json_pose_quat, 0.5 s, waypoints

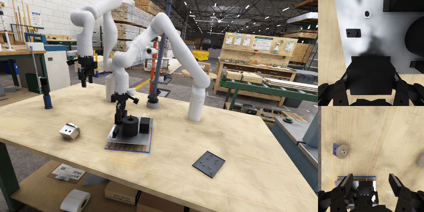R 407 -263 241, 0 0 -100, -96 -28 0, 80. L 385 -68 78, 0 -1 -100, 96 28 0, 74. Camera 1110 328 501, -89 -22 -39, -28 95 10
{"right": {"position": [0.407, -0.263, 0.241], "rotation": [0.002, 0.799, -0.601, 0.000], "gripper": 0.080}, "left": {"position": [0.385, -0.068, 0.078], "rotation": [0.004, 0.601, 0.799, -0.001], "gripper": 0.074}}

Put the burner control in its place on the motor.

{"right": {"position": [0.406, -0.263, 0.241], "rotation": [0.003, 0.798, -0.602, 0.000]}, "left": {"position": [0.385, -0.068, 0.076], "rotation": [0.003, 0.601, 0.799, 0.000], "gripper": 0.084}}
